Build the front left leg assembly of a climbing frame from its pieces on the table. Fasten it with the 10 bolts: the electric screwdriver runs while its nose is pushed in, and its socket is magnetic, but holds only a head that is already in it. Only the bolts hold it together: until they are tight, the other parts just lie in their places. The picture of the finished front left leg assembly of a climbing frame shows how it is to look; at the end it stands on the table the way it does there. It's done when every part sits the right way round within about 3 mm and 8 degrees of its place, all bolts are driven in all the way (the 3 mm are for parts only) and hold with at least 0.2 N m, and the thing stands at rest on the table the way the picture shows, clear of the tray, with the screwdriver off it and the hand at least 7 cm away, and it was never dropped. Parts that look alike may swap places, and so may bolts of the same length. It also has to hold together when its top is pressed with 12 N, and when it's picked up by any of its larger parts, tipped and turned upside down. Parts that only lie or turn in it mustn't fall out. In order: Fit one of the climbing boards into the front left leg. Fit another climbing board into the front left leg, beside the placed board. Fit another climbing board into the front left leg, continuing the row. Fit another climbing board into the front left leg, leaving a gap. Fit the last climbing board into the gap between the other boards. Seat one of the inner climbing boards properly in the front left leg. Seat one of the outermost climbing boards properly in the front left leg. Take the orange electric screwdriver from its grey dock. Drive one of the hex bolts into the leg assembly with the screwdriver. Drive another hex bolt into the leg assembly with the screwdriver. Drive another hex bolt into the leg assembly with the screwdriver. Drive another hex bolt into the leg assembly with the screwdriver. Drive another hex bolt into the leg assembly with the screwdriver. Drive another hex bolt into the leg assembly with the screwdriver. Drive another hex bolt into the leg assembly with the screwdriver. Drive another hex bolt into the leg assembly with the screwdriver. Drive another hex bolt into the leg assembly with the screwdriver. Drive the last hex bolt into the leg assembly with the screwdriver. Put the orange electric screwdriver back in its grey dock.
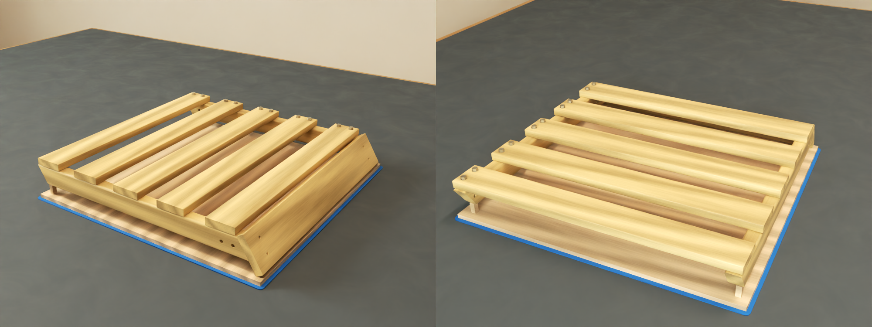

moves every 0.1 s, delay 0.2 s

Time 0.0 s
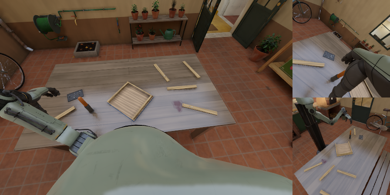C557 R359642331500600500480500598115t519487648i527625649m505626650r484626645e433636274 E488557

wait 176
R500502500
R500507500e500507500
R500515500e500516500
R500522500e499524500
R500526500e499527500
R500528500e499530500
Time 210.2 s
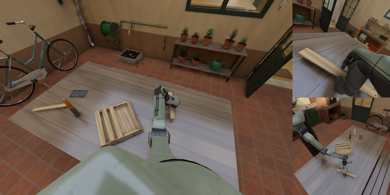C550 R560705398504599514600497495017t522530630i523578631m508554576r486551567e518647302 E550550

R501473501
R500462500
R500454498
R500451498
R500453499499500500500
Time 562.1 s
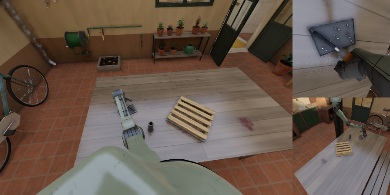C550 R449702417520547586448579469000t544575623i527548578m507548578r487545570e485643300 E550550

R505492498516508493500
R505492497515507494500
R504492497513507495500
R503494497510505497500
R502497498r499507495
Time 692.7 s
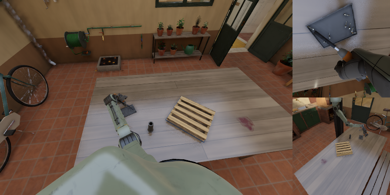C550 R451692419537525589451587495000t544576623i527549578m507548577r487545571e482646295 E550550

R493512498484488508500
R495511498487491505500
R497508499492495503500
R499505499496498502500
R500502499
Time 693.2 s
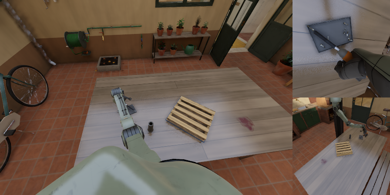C550 R446699418517550585446577466000t544576623i527549578m507548577r487545571e484642302 E550550

R501501499
hold
R500500500499500500500
R500499500
R500499499499500500500
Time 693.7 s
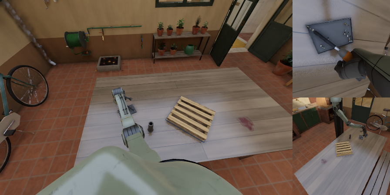C550 R446701417515551584446576464000t544576623i527549578m507548577r487545571e485641303 E550550

hold
hold
hold
hold
hold
hold
hold
hold
hold
Rr500503498
hold
hold
hold
Rr500502497
hold
hold
hold
Ri500507492
hold
hold
Ri501507492
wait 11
Rr499502497
hold
hold
hold
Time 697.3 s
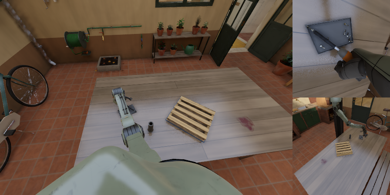C550 R446701417515552584446576463000t544576623i527549578m507548577r486545571e485641303 E550550

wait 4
Rr500503498
hold
hold
hold
Rr500502497
R499499499498499501500
R499499499496498502500
R499500499494497503500
R498501498493496504500i501507493
R497500498493496505500
R497500498492495505500
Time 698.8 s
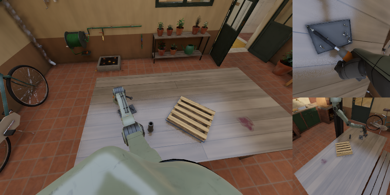C550 R446702417511557581445572457000t544576623i527549578m507548577r487545571e485639306 E550550

R498501497492495505500
R498500497492496505500
R498500497493496505500
R499499499494497504500
R500500498496498502500
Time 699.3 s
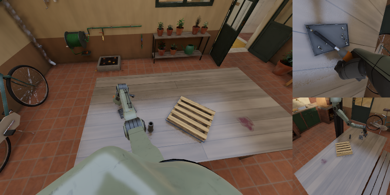C550 R443703415500567574443561445000t544576623i527549578m507548577r487545571e487635311 E550550

R499500499498499501500
hold
R500498500
hold
hold
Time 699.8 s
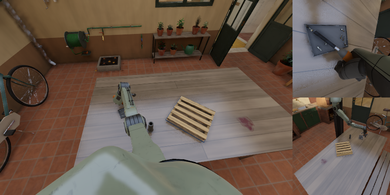C550 R443703415495571571442556440000t544576623i527549578m507548577r487545571e487632314 E550550

hold
hold
Rr501502497
hold
hold
hold
hold
Rr499503498
hold
hold
hold
hold
hold
hold
hold
hold
Rr500502497
hold
hold
hold
hold
hold
hold
hold
Ri500507492
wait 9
Rr499503497
hold
Ri501507493
hold
hold
hold
R501499499
R502500499
R503501499r500502498
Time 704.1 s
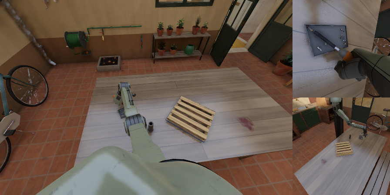C550 R443703415495571571442556440000t544576623i527549578m507548577r486545571e487632313 E550550

R504501499
R503502499
R502502499
R502501499
R502501499r501502497
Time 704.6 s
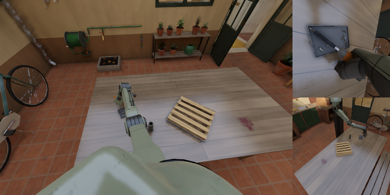C550 R444705414495571571443556440000t544576623i527549578m507548577r486545571e488633313 E550550

R502500499501500499500
R503498500503501499500
R504497501506504497500
R505496501510507495500
R506495501513508494500
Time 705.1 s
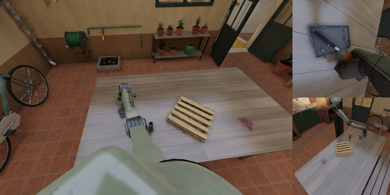C550 R446704415499567574442560445000t544576623i527549578m507548577r487545571e488635310 E550550

R506494501514508494500r499502497
R506493500515509494500
R506493499515509493500
R505493499514509493500
R505493498514509494500i501507492
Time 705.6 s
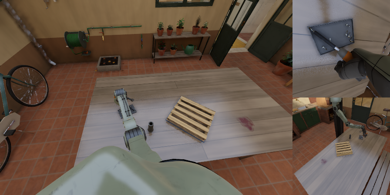C550 R449700417517548586443576469000t544576623i527549578m507548577r486545571e487644301 E550550

R505493497515509494500
R505492497515509494500
R505493496514508493500r500503498
R505493496514508493500
R505494496515509494500
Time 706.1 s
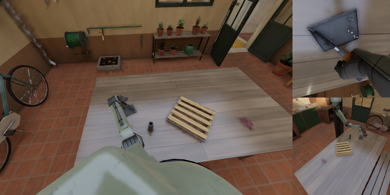C550 R453694417537518591452588503000t544576623i527549578m507548577r486545571e484650290 E550550

R504494495515509494500
R503494494514508494500
R502494494514508494500i501507493r500502497
R502495495511507495500
R502496496507504497500
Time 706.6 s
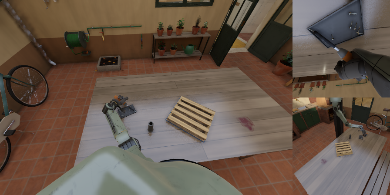C550 R456688416553489584465588533000t544576623i527549578m507548577r487545571e480650288 E550550

R502496498504502498500
R502497499
R502497499
R502497499
R502498499
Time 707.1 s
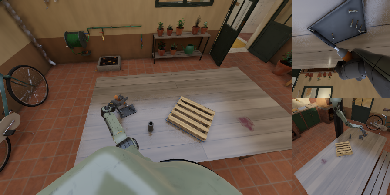C550 R456686415556481581470586541000t544576623i527549578m507548577r487545571e478649288 E550550

hold
R500498500
R499498501
R497495502
R494491502
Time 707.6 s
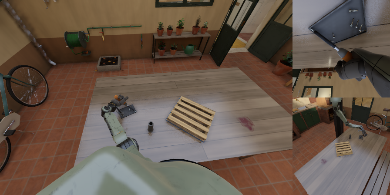C550 R457686415556480581470586542000t544576623i527549578m507548577r487545570e479650287 E550550

R493490503
R495492503r500502498
R498495501
hold
hold
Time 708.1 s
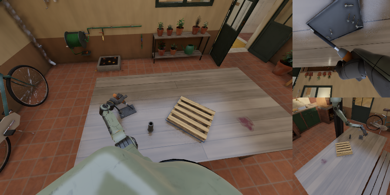C550 R454682416555480581470586541000t544576623i527549578m507548577r487545571e477648289 E550550

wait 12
Ri500507493
hold
hold
hold
Rr499502498
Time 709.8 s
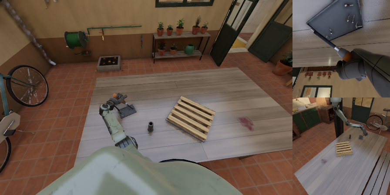C550 R454682416555480581470586541000t544576623i527549578m507548577r487545571e477648289 E550550

hold
hold
Ri501507493
hold
hold
Rr500502498
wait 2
Rm501508495
Rr501502497
hold
Rm500508495
hold
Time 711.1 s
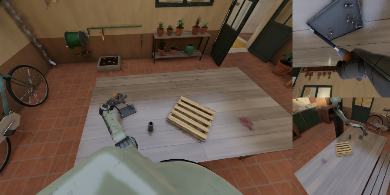C550 R454682416555480581470586541000t544576623i527549578m508548577r487545571e477648289 E550550

hold
hold
Rr499502498
Rm499508495
hold
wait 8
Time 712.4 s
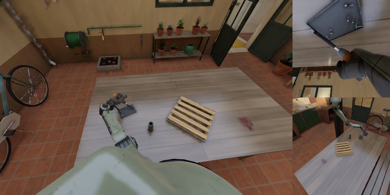C550 R454682416555480581470586541000t544576623i527549578m507548577r486545571e477648289 E550550

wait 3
Rr500501497
hold
Ri501507493m500508495
hold
hold
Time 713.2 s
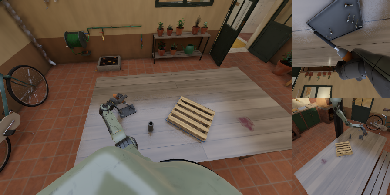C550 R454682416555480581470586541000t544576623i527549578m507548577r487545570e477648289 E550550

hold
hold
Rr500502498
hold
hold
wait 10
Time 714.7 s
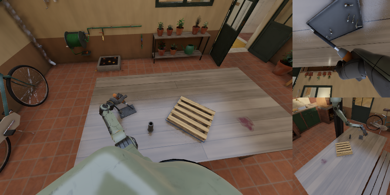C550 R454682416555480581470586541000t544576623i527549578m507548577r487545571e477648289 E550550

hold
hold
hold
hold
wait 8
R500499500500500501500
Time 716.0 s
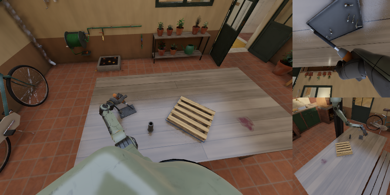C550 R454682416555480581470586541000t544576623i527549578m507548577r487545571e477648289 E550550

R504498500500500502500
R509496500501501502500m501509496
R519492498503502503500
R529488497504504505500
R538485497505505507500m500508495
R543483497507505508500
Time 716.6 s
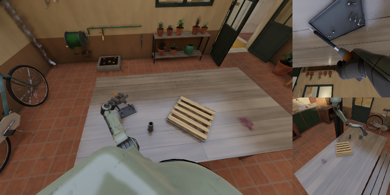C550 R459680415557480580468584544000t544576623i527549578m508548578r487545571e480651287 E550550

R546482496508506508500r500502498
R548481495508506507500m499508495
R548482495508506507500
R548484495508506508500
R547484494507507508500
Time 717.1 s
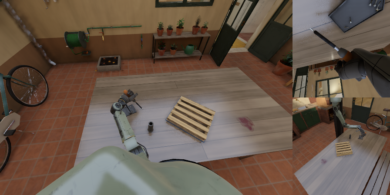C550 R483671413567479571462572557000t544576623i527549578m507548578r487545571e492658279 E550550

R547485494507507508500
R548486493508506508500
R549486492508506508500
R548487492508506508500
R547488492508507508500i500507492
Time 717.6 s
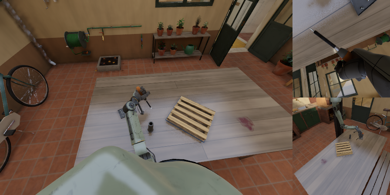C550 R513662409579481559459555573000t544576623i527549578m507548578r487545571e503662272 E550550

R548488493508507508500
R549489494508506508500
R549490493508506508500
R548491493508506509500r500502497
R548492492508507509500
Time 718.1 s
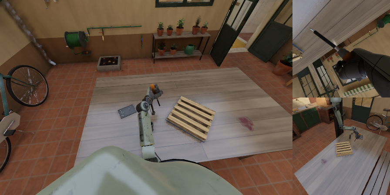C550 R537656406587486547461539584000t544576623i527549578m507548577r487545571e508664269 E550550

R548493492507507509500
R549493492508506508500
R549494491508506508500
R546497491507506508500i501507493m500508494
R540499493507506508500
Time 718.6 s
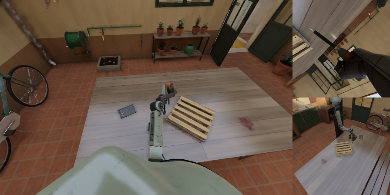C550 R567652401594495534467517593000t544576623i527549578m507548577r487545571e515664269 E550550

R529503495505504506500
R519506496503502504500
R509508498
R503507499m500508496
R500505500
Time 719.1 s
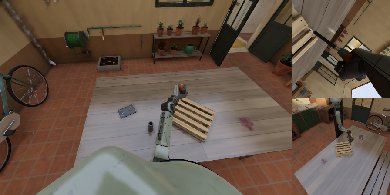C550 R585654397596502527473505596000t544576623i527549577m507548577r487545570e519663269 E550550

R499503500
R499501500500501501500
Rr499502498
R500499500501500501500
hold
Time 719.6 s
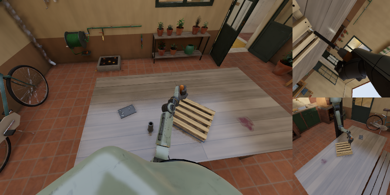C550 R585656398597502526474505596000t544576623i527549577m507548577r487545570e519663269 E550550

hold
Rr500502499
hold
hold
Rm500508496
Rr500501498
hold
Ri501507493
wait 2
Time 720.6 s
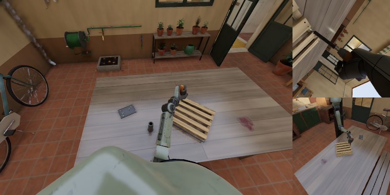C550 R585656398596502526474504596000t544576623i527549577m507548577r486545571e519663269 E550550

hold
hold
hold
hold
Rr501501498
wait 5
Rr499501499
hold
hold
R499500500
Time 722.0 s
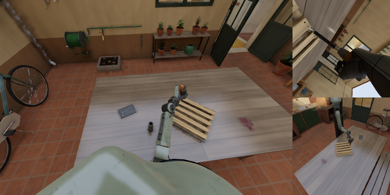C550 R585656398596502526474504596000t544576623i527549577m507548577r487545570e519663269 E550550

R499502500
R499502501r500501498
Ri501508494
R500501500
R500502499
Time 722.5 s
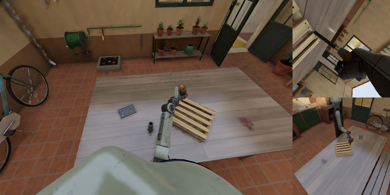C550 R585657398597502526474504596000t544576623i527549577m507548577r486545571e519663269 E550550

R500502499
hold
R500501500i501507493
R500500501
R499500501
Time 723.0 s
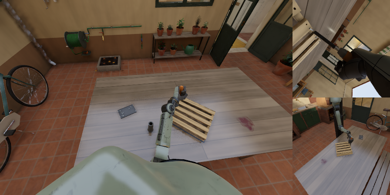C550 R585658398597502526474504596000t544576623i527549578m507548577r487545571e519664269 E550550

R499500499
hold
R501500498
hold
R502500500
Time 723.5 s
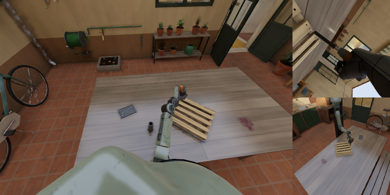C550 R584658398596502526474504596000t544576623i527549578m507548577r487545571e519664269 E550550

R502500501
R501500502
R499500502
R498500501
R497501500
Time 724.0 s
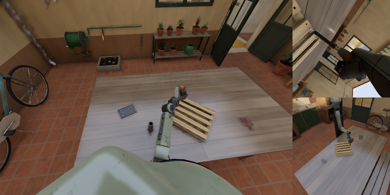C550 R585658398596502526474504596000t544576623i527549578m507548577r487545571e519663270 E550550

R498501498
R499501497
R501501497
R503501498
R504501500
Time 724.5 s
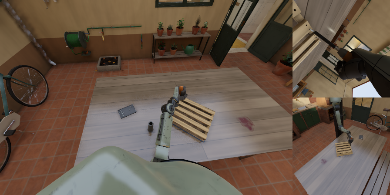C550 R584658398596502526474504596000t544576623i527549578m507548577r487545570e519664269 E550550

R501501502
R498502502
R497502501
Rm500507495
hold
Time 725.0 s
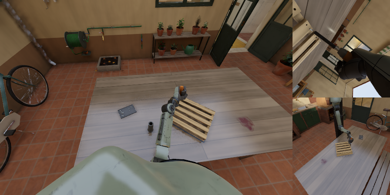C550 R585658398597503526474503596000t544576623i527549578m507548577r487545570e519663270 E550550

hold
Ri500507492
hold
hold
hold
Rr501502499
Ri501507493m500508496
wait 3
Rr499501499
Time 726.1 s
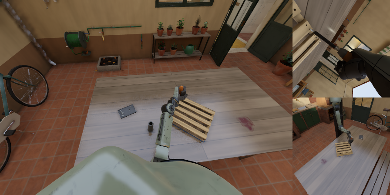C550 R585658398597502526474504596000t544576623i527549578m507548577r487545571e519663270 E550550

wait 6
Rr500501498
hold
R500499500
R500496499
hold
R499497498m499508496
hold
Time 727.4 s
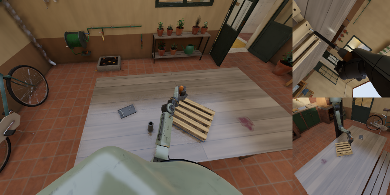C550 R584658398596502526474504596000t544576623i527549577m507548577r487545571e519664269 E550550

R500499499
R500500500
R500501500
R500501500m500508496
R500500500i501507493
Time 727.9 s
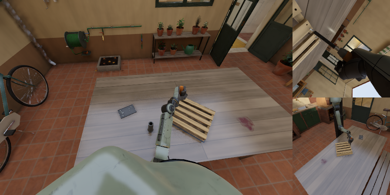C550 R584658397596502526474504596000t544576623i527549577m506548577r487545571e518664269 E550550

R499500500
hold
R500500499
R501500498
R502500499m501507496
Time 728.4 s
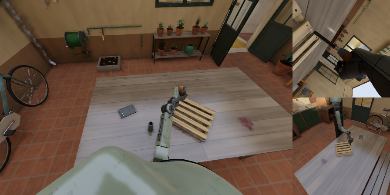C550 R584658397596502526474504596000t544576623i527549577m507548577r487545571e518664269 E550550

R502500500
R502500501
R501500502
R499500502
R497501501
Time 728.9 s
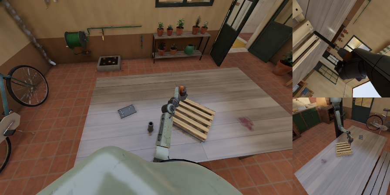C550 R585658397597502526474504596000t544576623i527549577m507548577r487545571e519664269 E550550

R497500499
R498500497m499507496
R500499497
R502499497
R503500499
